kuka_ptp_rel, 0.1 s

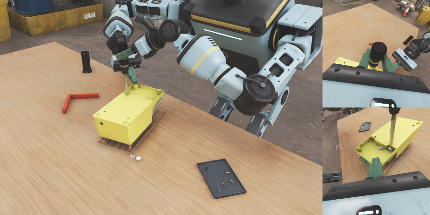R joints 127 77 -111 125 -48 25 121, 456 -191 127, 29 83 -48, 95 -32 2, 0. L joints 104 9 -58 101 -122 61 18, 538 -149 269, 37 -79 -48, -90 -43 1, 32. Torso joints 334. Base. Camera 1160 668 656, -61 -61 -51, -71 70 0

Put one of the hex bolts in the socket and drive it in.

R: PTP_REL {A1 0.03, A2 0.00, A3 -0.02, A4 0.04, A5 -0.06, A6 -0.02, A7 0.07}
L: PTP_REL {A1 -0.78, A2 0.77, A3 0.02, A4 1.62, A5 -1.14, A6 -0.82, A7 -0.01}
L: GRIP(22.5)
